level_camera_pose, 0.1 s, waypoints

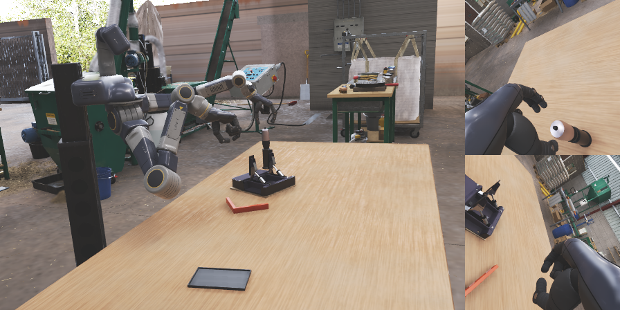R -19 318 1507, 32 93 -20, 85 -18 50, 2, tips 17 34 106, 19 60 108, 7 43 74, -10 40 66, -21 39 59. L 136 347 2103, 1 100 1, -96 1 -27, 56, tips 15 -12 125, 24 -82 126, 6 -82 125, -10 -40 66, -21 -39 60. Base. Camera 580, -1 23 97, 100 6 0
R495580627532593480585482550002t500500500i500500500m500500500r500500500l500500500 L534587776501600501404501473056t500500500i500500500m500500500r500500500l500500500 B500500500

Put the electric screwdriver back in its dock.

done
